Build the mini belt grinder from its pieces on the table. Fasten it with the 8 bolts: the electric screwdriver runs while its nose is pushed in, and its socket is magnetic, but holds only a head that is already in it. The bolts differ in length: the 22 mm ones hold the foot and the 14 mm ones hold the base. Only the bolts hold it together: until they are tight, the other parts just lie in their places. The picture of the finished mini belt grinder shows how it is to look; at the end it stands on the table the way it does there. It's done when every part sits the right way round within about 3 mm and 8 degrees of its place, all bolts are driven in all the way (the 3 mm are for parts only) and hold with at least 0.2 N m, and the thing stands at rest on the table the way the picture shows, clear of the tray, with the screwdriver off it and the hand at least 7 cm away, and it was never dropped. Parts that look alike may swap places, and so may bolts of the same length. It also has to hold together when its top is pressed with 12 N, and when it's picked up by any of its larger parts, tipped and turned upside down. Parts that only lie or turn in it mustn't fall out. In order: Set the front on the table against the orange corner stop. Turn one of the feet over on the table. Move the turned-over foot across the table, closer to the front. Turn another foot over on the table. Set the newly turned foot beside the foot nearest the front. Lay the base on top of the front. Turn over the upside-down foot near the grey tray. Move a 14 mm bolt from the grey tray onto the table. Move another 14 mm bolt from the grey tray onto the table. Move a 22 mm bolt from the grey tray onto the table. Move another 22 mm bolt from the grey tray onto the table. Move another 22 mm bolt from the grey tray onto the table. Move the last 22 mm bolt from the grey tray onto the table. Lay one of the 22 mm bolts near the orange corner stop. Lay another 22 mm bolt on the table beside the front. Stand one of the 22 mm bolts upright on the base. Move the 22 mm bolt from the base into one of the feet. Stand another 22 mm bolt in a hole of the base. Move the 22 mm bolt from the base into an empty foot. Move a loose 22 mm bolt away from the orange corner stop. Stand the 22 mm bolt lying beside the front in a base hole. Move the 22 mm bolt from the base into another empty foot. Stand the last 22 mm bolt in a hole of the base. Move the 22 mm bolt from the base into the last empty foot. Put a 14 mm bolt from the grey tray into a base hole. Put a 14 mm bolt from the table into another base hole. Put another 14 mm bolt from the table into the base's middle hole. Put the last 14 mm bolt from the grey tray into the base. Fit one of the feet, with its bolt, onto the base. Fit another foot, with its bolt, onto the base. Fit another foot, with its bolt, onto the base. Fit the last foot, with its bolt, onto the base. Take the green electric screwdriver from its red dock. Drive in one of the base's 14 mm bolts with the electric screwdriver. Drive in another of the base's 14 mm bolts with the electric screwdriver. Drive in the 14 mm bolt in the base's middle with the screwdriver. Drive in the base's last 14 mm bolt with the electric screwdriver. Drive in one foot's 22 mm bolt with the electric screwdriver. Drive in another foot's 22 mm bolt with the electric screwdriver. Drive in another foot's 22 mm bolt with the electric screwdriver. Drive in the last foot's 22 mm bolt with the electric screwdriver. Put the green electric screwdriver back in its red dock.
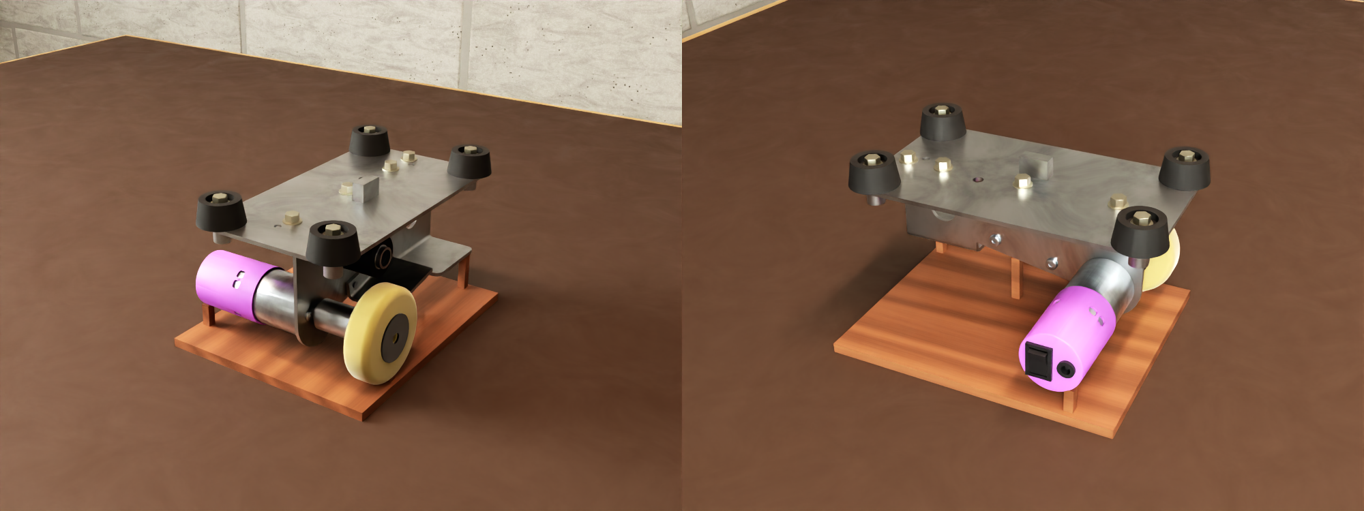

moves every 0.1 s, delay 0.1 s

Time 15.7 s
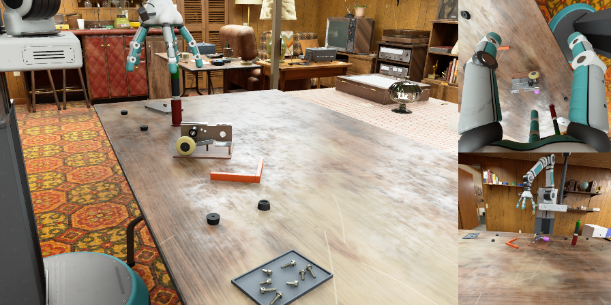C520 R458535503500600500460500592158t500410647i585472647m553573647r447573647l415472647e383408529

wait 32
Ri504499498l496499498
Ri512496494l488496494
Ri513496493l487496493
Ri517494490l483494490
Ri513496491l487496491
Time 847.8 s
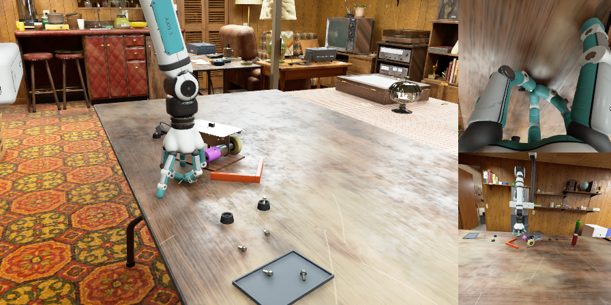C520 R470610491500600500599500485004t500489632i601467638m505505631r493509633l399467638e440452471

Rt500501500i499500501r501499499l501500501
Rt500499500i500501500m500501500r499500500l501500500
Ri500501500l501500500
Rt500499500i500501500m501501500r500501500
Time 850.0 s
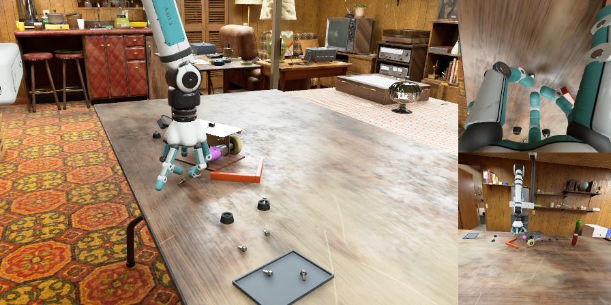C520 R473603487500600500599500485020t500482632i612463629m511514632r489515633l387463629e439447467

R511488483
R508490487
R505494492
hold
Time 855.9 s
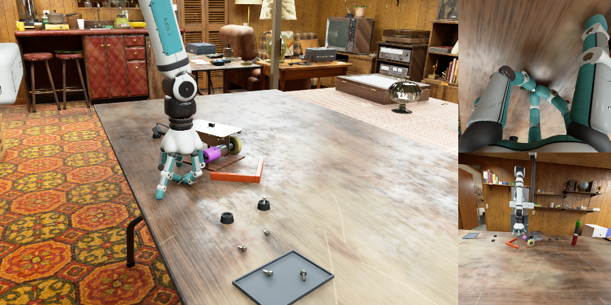C520 R469610490499600500600500490006t500490632i604466637m505507632r492511634l396466637e440451470

Ri497501502l503501502
Ri497501502l503501502
Ri500500499l503501502
Ri498500501
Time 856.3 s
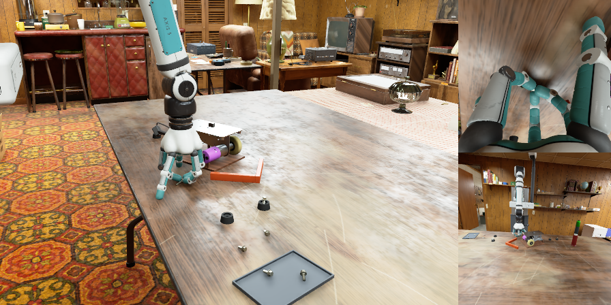C520 R469610489499600500600501490005t500490632i603467638m505507631r492511633l398467638e440451470

Ri497501502
R500501500
R500502500
R500502499
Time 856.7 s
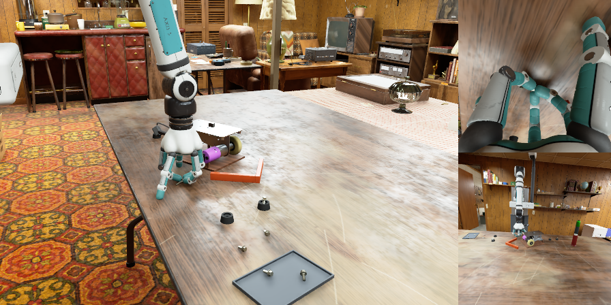C520 R469610490499600500600501490005t500490632i602467638m505507631r492511633l398467638e440451470

Rt500501499
Ri499500501r501499499l501500501
Rt500499500i500501500r500501500l500501500
Ri500501500m501501500l500501500
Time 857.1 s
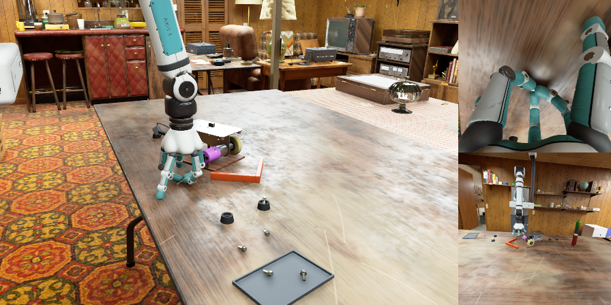C520 R469610490499600500600501490005t500490632i603466637m505507631r492511633l397466637e440452470

R499502499500500499500t500499500r499501500
Rt500498500m501502500r499501500l501500501
Rt500497500i499500501m502503500r498502500
Rt500493500i502500499m504506501r496505500l499500499
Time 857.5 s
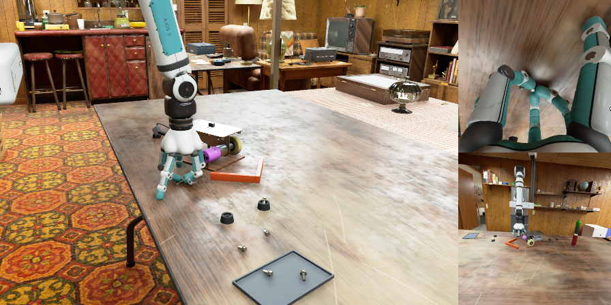C520 R469610490500600500600500490009t500488632i603466637m506508631r491512633l396466637e440452470

Ri505499496r497503499l496499497
Ri506499495m503504501r499501499l494499496
Rt500499500i507498495m502503501l494498495
Ri507498495l493498493
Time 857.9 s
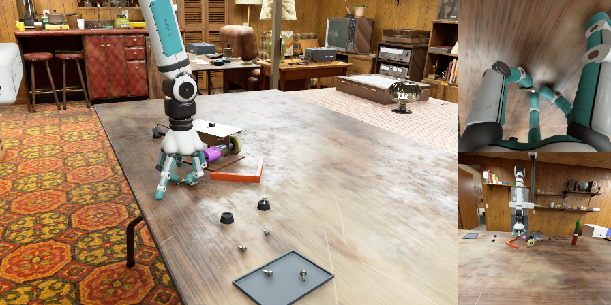C520 R469611490500600500600500490020t500482632i607465634m510513632r489515632l391465633e440452470

Ri506498495l496499496
Ri502499498l497499498
hold
Rl497499497
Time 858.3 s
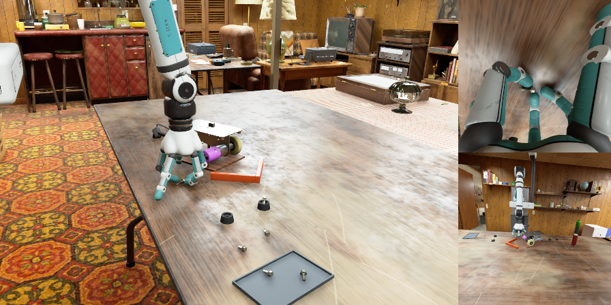C520 R469611490500600500600500490021t500482632i613463629m511515632r489515632l389464631e440452471

R500498499l498499498
R500493498
R501487497
R505484493
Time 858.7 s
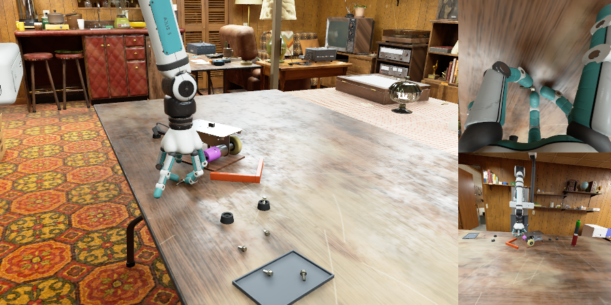C520 R469609489500600500600500490021t500482632i613463629m511515632r489515632l387463629e440451470

R510484487
R513485483
R513486482
R512487485
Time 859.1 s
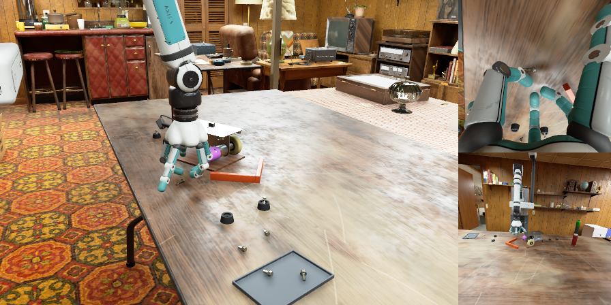C520 R473603485500600500600500490021t500482632i613463629m511515632r489515632l387463629e439446465

R510490489
R506494494
R502497497
hold
